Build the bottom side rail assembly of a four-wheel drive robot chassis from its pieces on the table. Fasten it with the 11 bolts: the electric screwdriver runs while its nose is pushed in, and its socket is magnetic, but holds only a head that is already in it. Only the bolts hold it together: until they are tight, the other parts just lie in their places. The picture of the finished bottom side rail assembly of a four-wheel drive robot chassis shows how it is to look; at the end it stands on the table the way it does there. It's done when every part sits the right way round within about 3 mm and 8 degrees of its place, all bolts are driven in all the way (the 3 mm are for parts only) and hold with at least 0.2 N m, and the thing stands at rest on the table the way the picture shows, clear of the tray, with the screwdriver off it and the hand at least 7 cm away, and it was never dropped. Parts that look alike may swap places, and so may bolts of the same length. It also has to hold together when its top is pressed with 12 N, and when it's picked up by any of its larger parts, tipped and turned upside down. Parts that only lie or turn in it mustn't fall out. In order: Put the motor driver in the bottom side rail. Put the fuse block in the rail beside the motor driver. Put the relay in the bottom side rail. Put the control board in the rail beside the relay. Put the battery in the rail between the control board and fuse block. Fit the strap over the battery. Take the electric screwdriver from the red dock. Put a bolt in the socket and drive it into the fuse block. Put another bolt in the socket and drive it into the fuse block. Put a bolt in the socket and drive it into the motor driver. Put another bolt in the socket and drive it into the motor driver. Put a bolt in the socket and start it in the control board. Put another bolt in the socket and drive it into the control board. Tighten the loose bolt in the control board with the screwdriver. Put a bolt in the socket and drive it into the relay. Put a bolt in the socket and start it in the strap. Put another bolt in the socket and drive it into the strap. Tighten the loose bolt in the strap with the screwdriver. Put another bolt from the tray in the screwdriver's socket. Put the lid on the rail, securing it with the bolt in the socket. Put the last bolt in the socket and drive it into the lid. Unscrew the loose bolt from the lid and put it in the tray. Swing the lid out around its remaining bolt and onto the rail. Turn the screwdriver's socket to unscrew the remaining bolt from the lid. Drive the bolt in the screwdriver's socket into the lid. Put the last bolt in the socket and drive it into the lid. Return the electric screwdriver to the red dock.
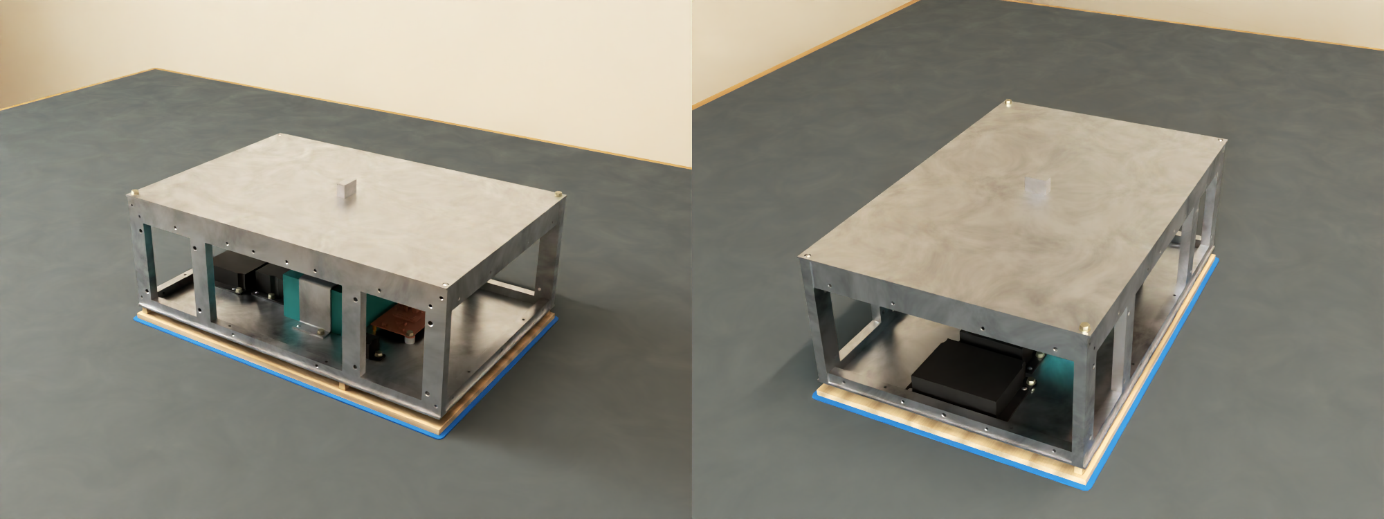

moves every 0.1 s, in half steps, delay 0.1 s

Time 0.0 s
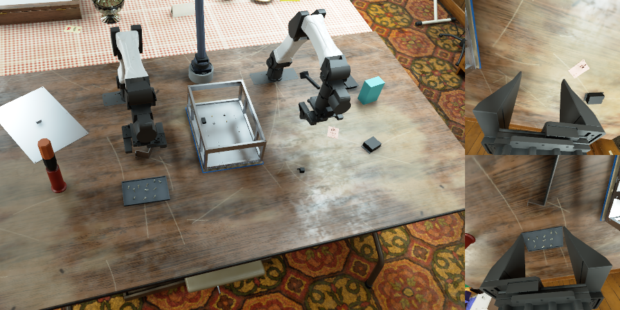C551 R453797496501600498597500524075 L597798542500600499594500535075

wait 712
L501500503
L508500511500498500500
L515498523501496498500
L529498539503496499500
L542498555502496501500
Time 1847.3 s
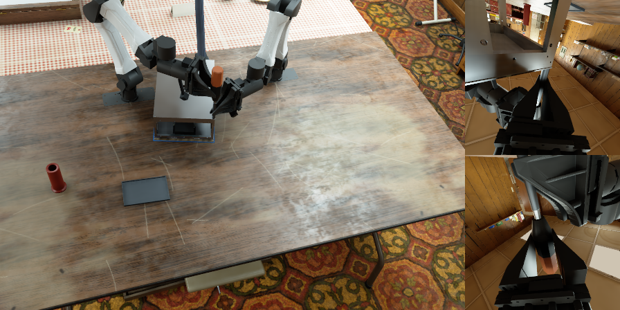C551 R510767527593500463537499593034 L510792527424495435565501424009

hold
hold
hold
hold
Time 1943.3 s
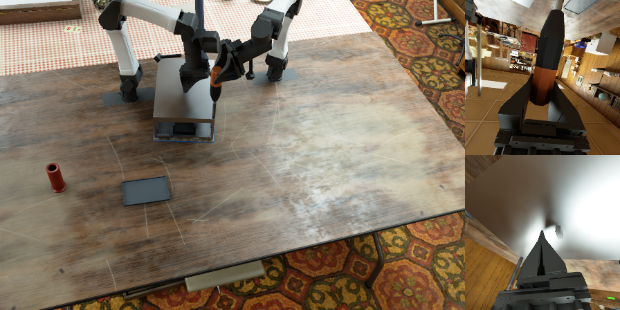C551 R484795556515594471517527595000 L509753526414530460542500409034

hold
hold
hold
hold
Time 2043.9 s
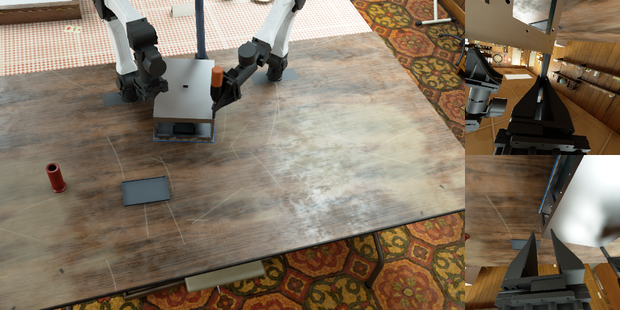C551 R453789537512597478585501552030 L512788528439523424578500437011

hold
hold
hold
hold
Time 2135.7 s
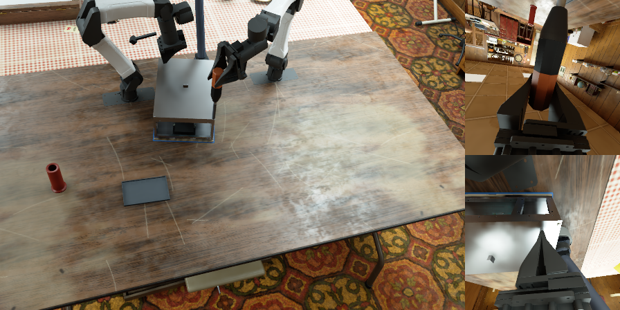C551 R462796593519598505476499597000 L509754524423523441561503421036

L586466409
L583466410471442492500
L583466410
hold
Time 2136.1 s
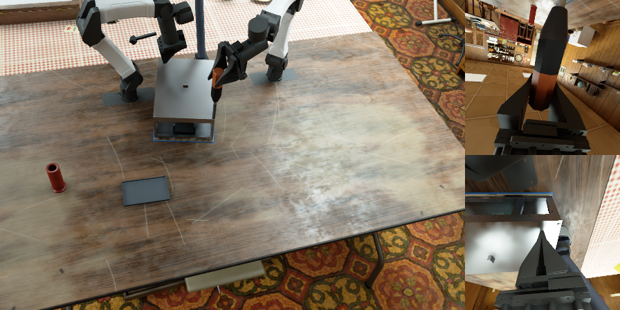C551 R462796593519598505476500597000 L509754524422523441561504421036

hold
hold
hold
hold
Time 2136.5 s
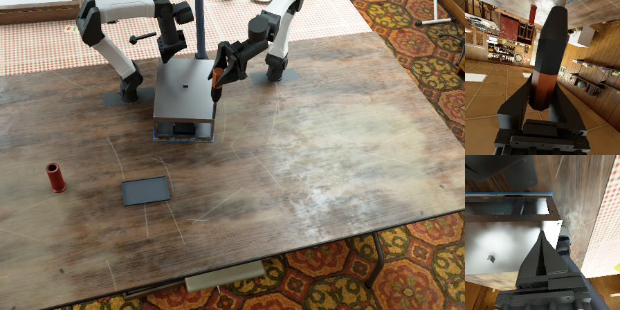C551 R462796593519598505476499597000 L509754524422523441561504421036

hold
hold
hold
hold
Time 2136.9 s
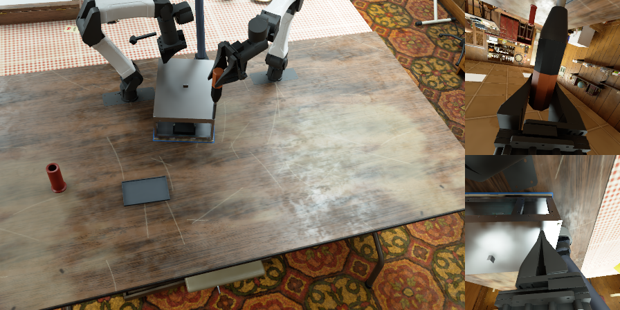C551 R462796593519598505476500597000 L509754524422523441561504421036

hold
hold
hold
hold
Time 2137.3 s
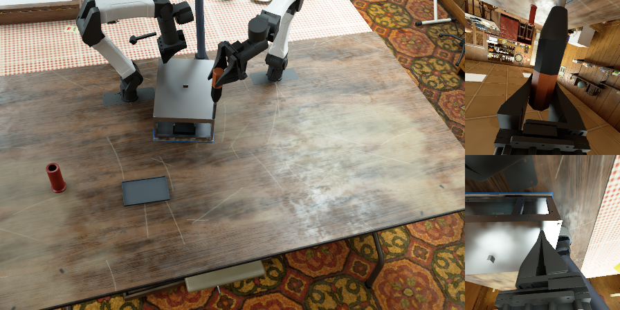C551 R462796593519598505476500597000 L509754524422523441561504421036

hold
hold
hold
hold
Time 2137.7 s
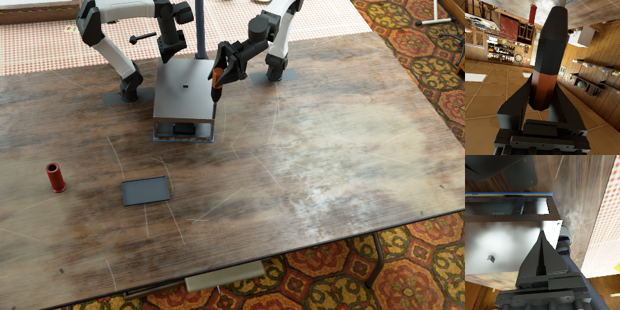C551 R462796593519598505476500597000 L509754524422523441561504421036

hold
hold
hold
hold
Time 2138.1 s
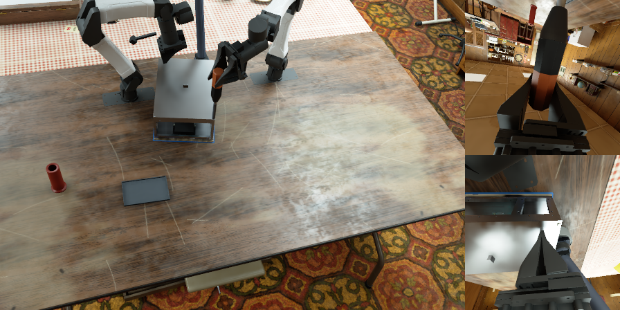C551 R462796593519598505476500597000 L509754524422523441561504421036

hold
hold
hold
hold
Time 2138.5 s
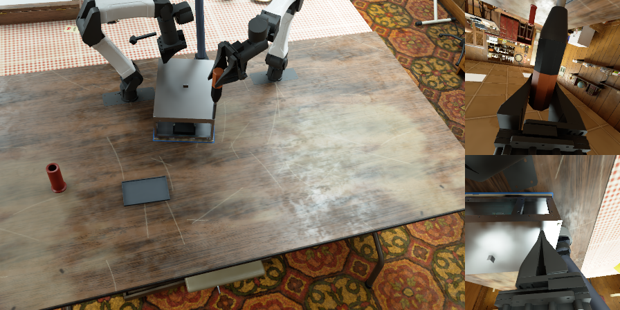C551 R462796593519598505476500597000 L509754524422523441561504421036

hold
hold
hold
hold
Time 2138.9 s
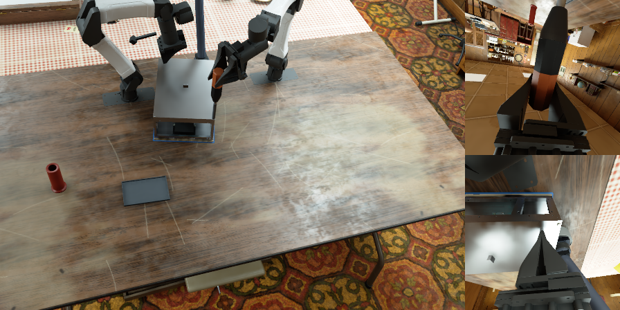C551 R462796593519598505476500597000 L509754524422523441561504421036

hold
hold
hold
hold
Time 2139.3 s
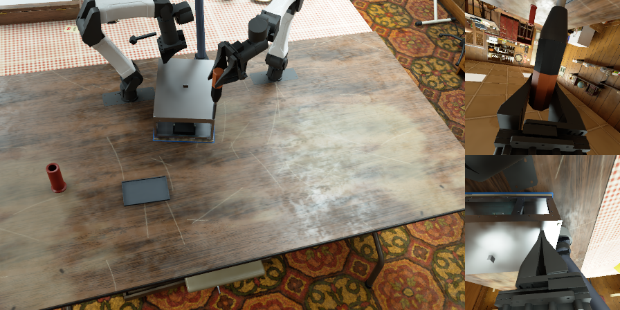C551 R462796593519598505476500597000 L509754524422523441561504421036

hold
hold
hold
hold
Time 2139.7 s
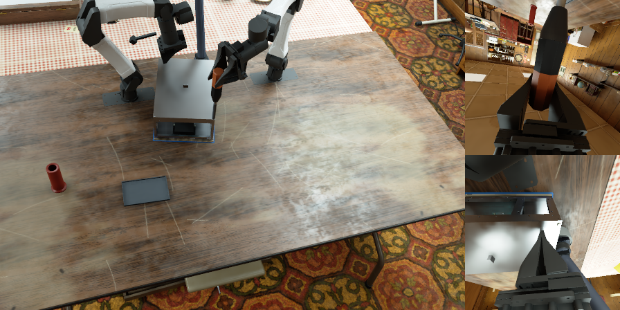C551 R462796593519598505476500597000 L509754524422523441561504421036

hold
hold
L584466408
L591464405469438491500
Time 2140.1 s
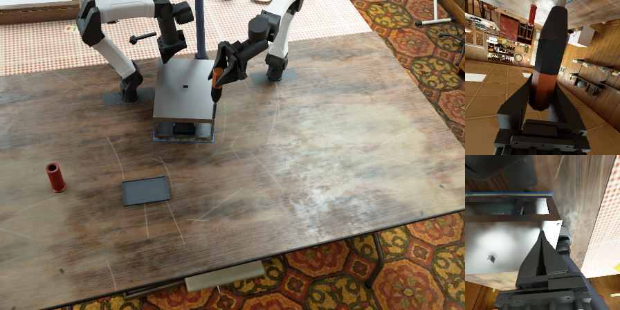C551 R462796593519598505476500597000 L509754524422523441561504421036

L598462399470432489500
L607462395468428488500
L613460391466426487500
hold
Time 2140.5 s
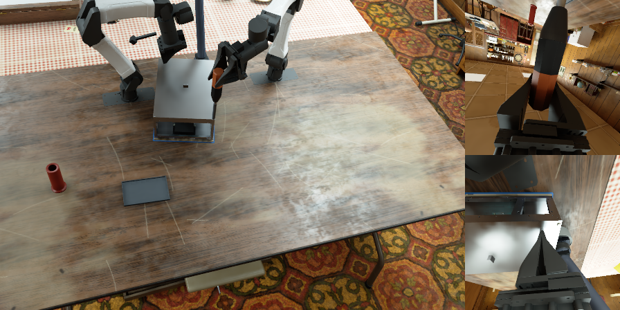C551 R462796593519598505476500597000 L509754524423523441561504421036

L612460393
hold
hold
hold
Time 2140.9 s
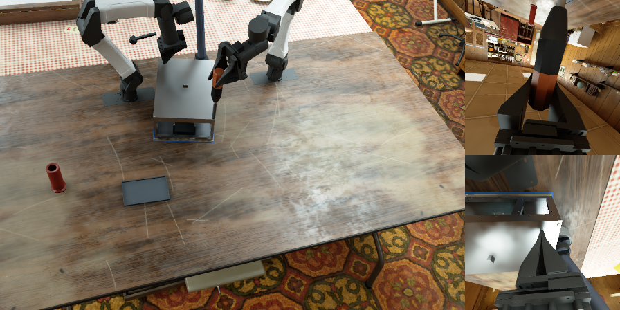C551 R462796593519598505476500597000 L509754523422522441561504421036

hold
hold
hold
hold
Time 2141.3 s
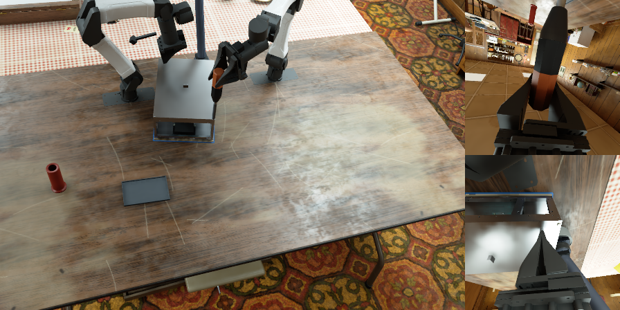C551 R462796593519598505476500597000 L509754523422522441561504421036

hold
hold
hold
hold
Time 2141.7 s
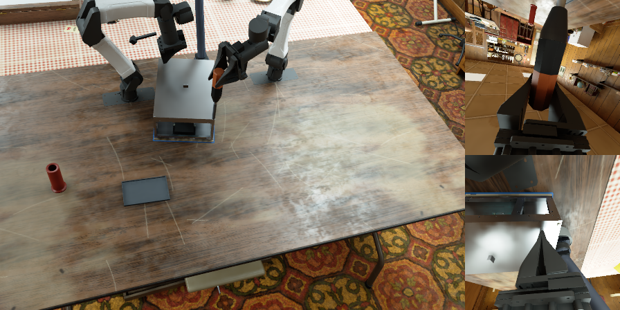C551 R462796593519598505476500597000 L509754523422522441561504421036

hold
hold
hold
hold
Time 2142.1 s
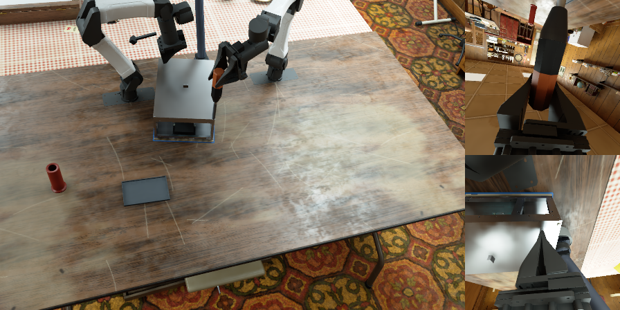C551 R462796593519598505476500597000 L509754523422522441561504421036

hold
hold
hold
hold
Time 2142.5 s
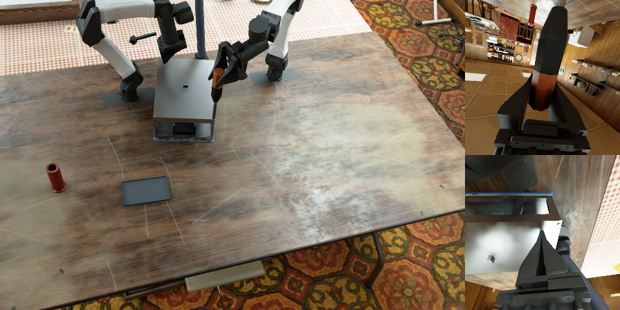C551 R462796593519598505476500597000 L509754523422522441561504421036

hold
hold
hold
hold
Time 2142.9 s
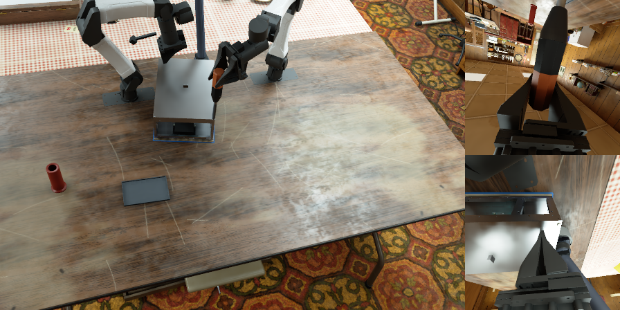C551 R462796593519598505476500597000 L509754523422522441561504421036

hold
hold
hold
hold
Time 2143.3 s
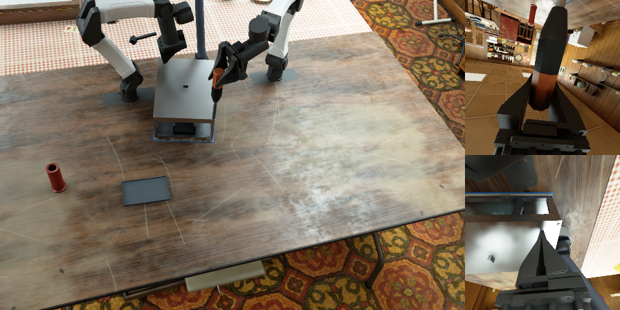C551 R462796593519598505476500597000 L509754523422522441561504421036

hold
hold
hold
hold
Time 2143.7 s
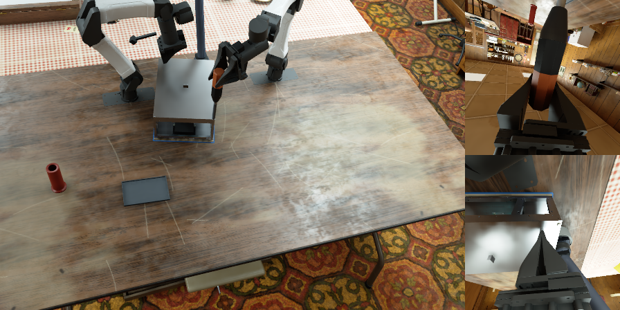C551 R462796593519598505476500597000 L509754523422522441561504421035

hold
hold
hold
hold
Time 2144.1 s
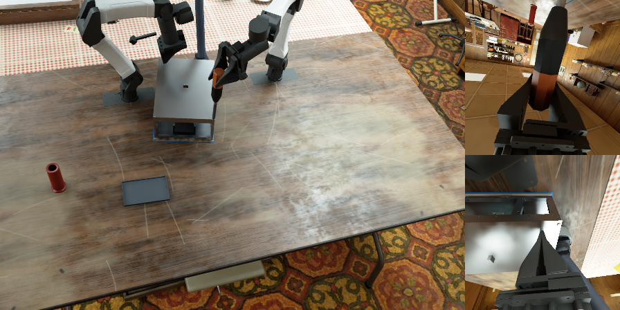C551 R462796593519598505476500597000 L509754523422522441561504421035

hold
hold
hold
hold
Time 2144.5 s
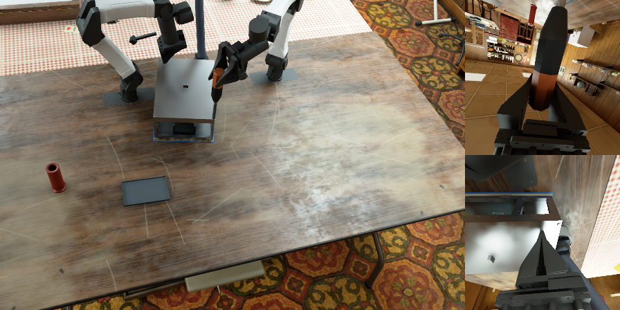C551 R462796593519598505476500597000 L509754523422522441561504421035

hold
hold
hold
hold
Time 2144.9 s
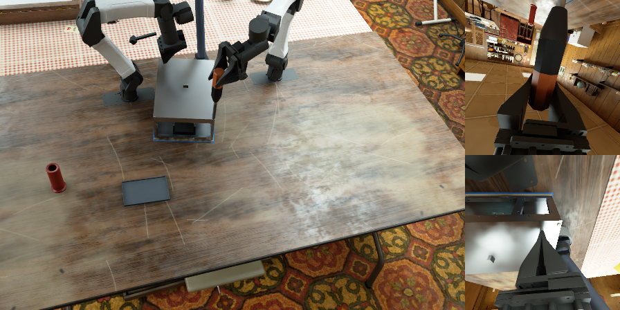C551 R462796593519598505476500597000 L509754523422522441561504421035

hold
hold
hold
hold
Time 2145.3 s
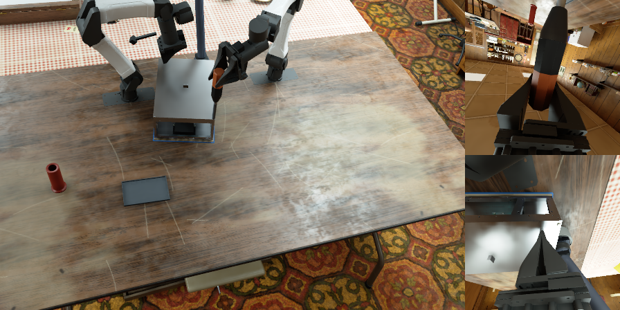C551 R462796593519598505476500597000 L509754523422522441561504421035

hold
hold
hold
hold
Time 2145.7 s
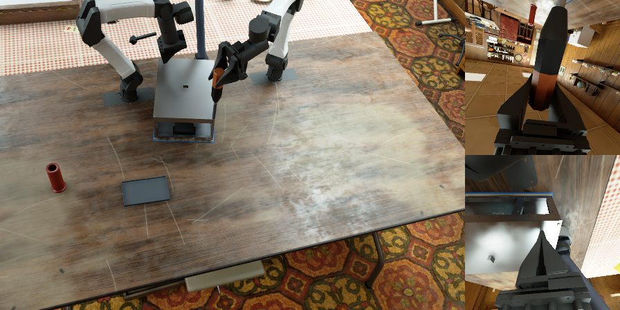C551 R462796593519598505476500597000 L509754523422522441561504421035

hold
hold
hold
hold
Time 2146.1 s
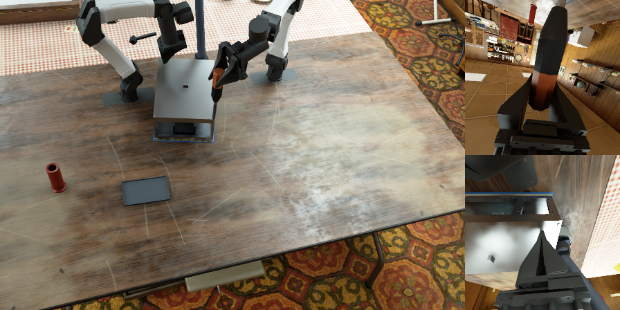C551 R462796593519598505476500597000 L509754523422522441561504421035

hold
hold
hold
hold
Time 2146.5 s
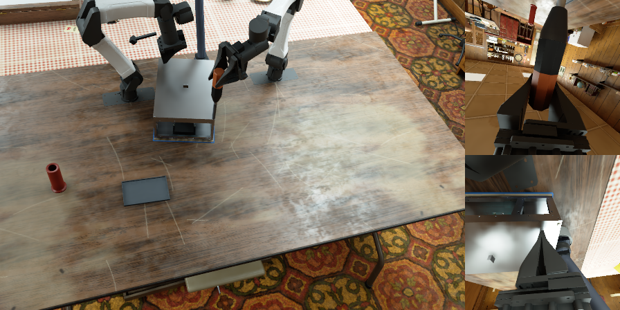C551 R463796593519598505476500597000 L509754523422522441561504421035

hold
hold
hold
hold
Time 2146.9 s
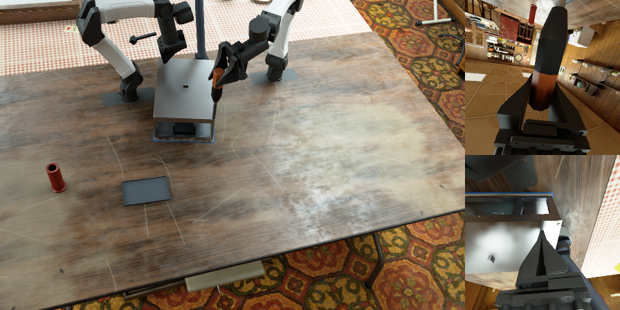C551 R463796593519598505476500597000 L509754523422522441561504421035

hold
hold
hold
hold
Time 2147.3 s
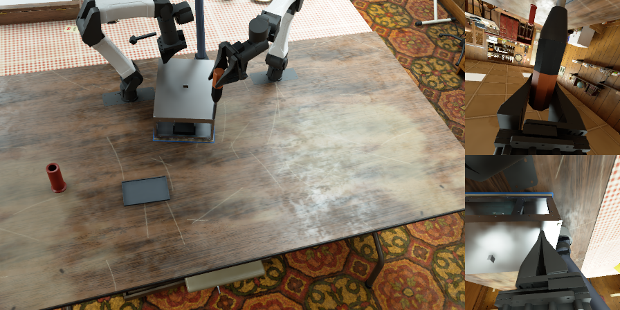C551 R463796593519598505476500597000 L509754523422522441561504421035

hold
hold
hold
hold
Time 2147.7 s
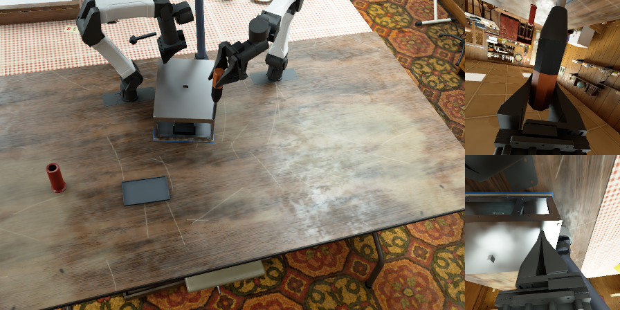C551 R463796593519598505476500597000 L509754523422522441561504421035

hold
hold
hold
hold
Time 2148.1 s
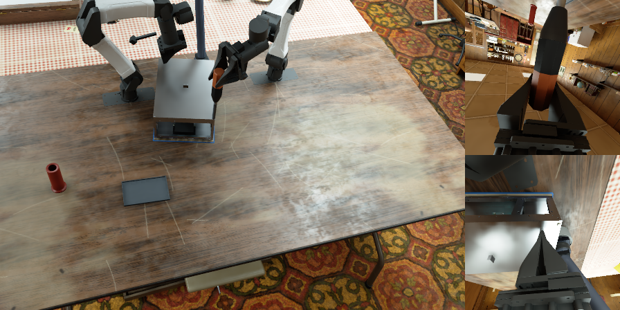C551 R463796593519598505476500597000 L509754523422522441561504421035

hold
hold
hold
hold
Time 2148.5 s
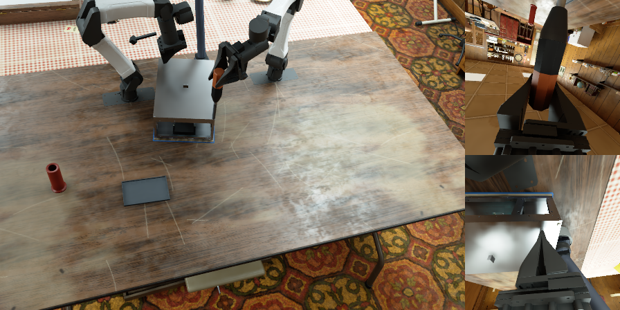C551 R463796593519598505476500597000 L509754523422522441561504421035

hold
hold
hold
hold
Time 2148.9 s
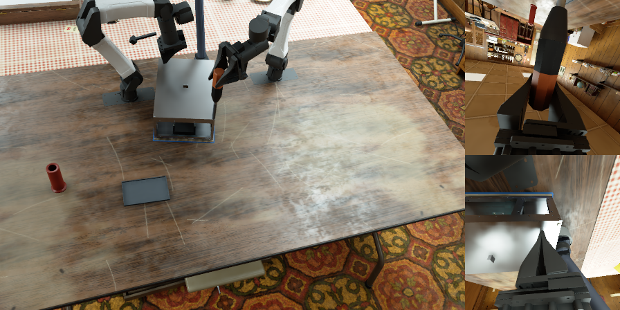C551 R463796593519598505476500597000 L509754523422522441561504421035

hold
hold
hold
hold
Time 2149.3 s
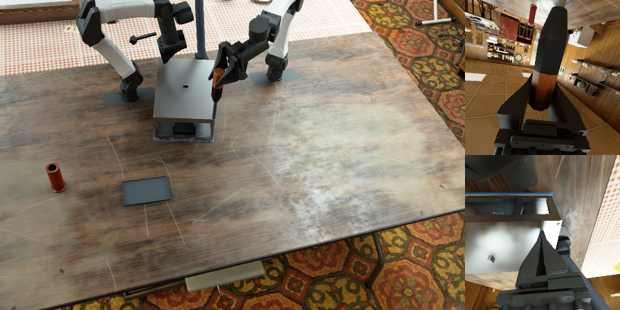C551 R463796593519598505476500597000 L509754523422523441561504421035

hold
hold
hold
hold
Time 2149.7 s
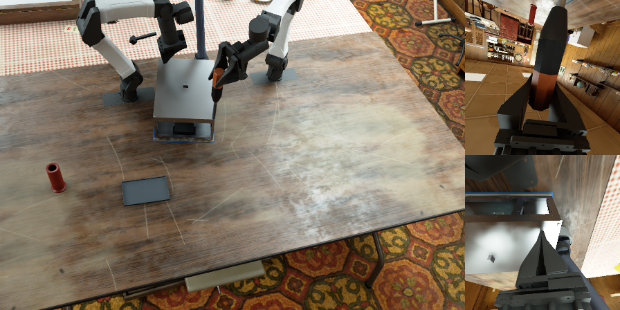C551 R463796593519598505476500597000 L509754523422523441561504421035

hold
hold
hold
hold
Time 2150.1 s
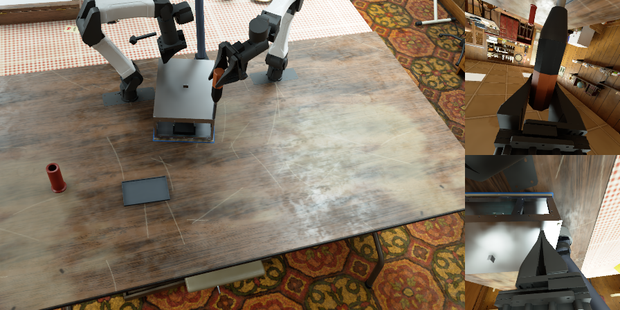C551 R463796593519598505476500597000 L509754523422523441561504421035

hold
hold
hold
hold
